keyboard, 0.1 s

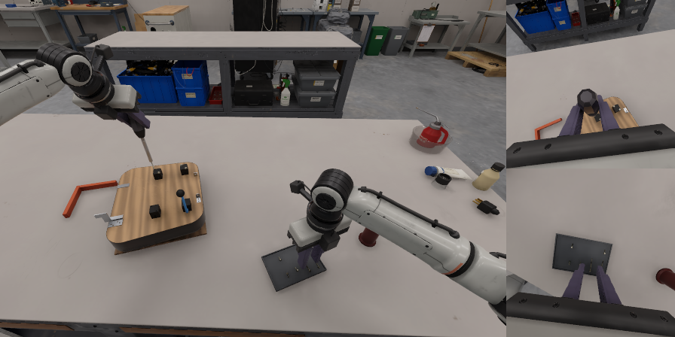R 143 552 280, 0 100 0, 92 0 40, 30. L -334 331 584, 2 80 60, 100 0 -4, 31. Base. Camera 596, 0 66 76, 100 0 0

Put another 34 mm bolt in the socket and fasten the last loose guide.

L> f2 x10
